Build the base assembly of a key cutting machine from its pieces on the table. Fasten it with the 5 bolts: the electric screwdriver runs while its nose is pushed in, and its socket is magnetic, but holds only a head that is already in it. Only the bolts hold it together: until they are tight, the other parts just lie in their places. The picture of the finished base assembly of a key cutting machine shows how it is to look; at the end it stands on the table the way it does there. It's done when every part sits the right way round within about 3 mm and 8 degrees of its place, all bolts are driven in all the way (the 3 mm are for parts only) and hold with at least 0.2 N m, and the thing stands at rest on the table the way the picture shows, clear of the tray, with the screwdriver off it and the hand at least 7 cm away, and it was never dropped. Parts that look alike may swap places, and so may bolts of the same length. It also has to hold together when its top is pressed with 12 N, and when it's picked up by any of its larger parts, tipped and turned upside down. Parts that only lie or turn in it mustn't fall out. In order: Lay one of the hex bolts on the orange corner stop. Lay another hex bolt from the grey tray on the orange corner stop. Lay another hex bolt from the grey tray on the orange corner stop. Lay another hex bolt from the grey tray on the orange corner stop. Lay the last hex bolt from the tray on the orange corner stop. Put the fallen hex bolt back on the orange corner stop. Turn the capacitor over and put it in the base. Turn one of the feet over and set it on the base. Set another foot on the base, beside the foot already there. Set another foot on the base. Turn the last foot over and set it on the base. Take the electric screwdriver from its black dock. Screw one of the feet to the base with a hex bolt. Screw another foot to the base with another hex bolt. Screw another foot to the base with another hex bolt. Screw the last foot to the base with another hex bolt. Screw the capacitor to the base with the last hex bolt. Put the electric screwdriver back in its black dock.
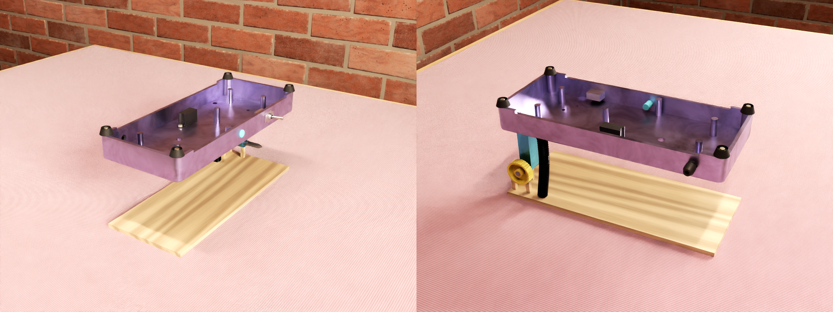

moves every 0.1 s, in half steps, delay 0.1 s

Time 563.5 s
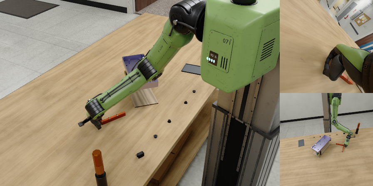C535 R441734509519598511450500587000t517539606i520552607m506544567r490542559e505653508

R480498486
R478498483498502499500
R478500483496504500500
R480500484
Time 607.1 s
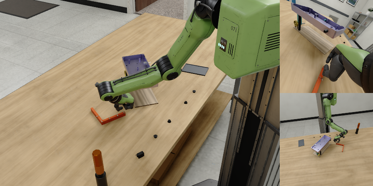C535 R471723529489598519582498557000t517536607i518558608m507543574r490540566e525658516

R482482480497498507500
R481486482497498507500
hold
R497498497
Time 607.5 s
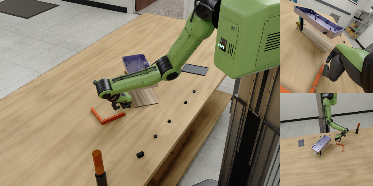C535 R467719525485597517581502558000t517536607i518558608m507543574r490540566e524658515

R500500500
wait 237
Ri500501501
Rt500494507i498508509
Rt500481516i497525517
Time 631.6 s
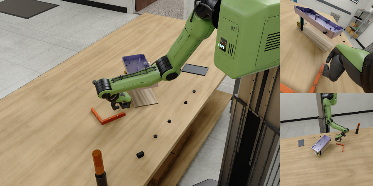C535 R467719525485597517581503558001t517535607i518559609m507544574r490540566e524658515

Rt500465516i497535514
Rt500462508i499535504
Rt499474501i500519499
Rt498487498i501510498
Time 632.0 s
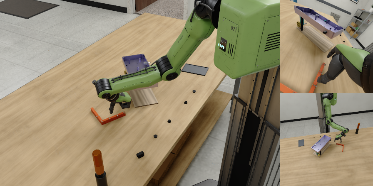C535 R467719525485597517581503558060t517496624i515600625m507544574r490540566e524658515

Rt498495499
Ri500502500
hold
hold
hold
